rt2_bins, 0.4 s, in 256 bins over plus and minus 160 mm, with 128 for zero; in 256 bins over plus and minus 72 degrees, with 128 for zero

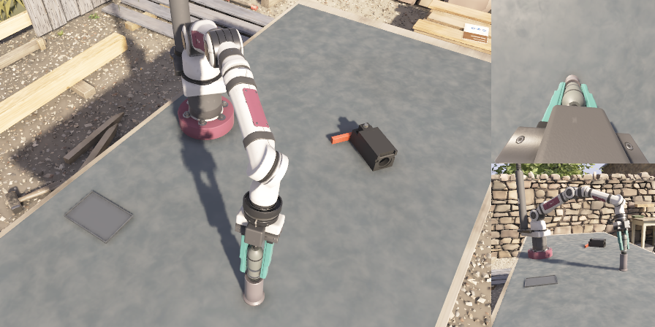R 29 -595 126, -12 -21 -97, -87 50 0, 30. Camera -66 -1007 880, 13 67 -73, 98 -18 0

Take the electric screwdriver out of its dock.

0 128 128 136 128 128 128 254
